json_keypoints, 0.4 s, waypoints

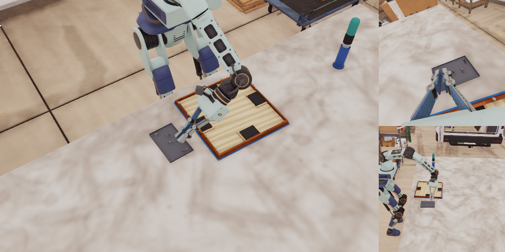R 533 -324 64, -10 -75 -66, -99 14 0, 6. Base. Camera 1214 -738 1099, -53 34 -78, 56 83 -1
{"arm": {"points": [545.9, -234.6, 142.7, 546.3, -326.2, 64.1, 520.4, -322.5, 64.0]}, "base": [0.0, 0.0, 0.000]}

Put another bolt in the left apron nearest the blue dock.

{"arm": {"points": [543.0, -190.8, 186.1, 507.1, -247.8, 86.3, 491.9, -234.5, 86.2]}}
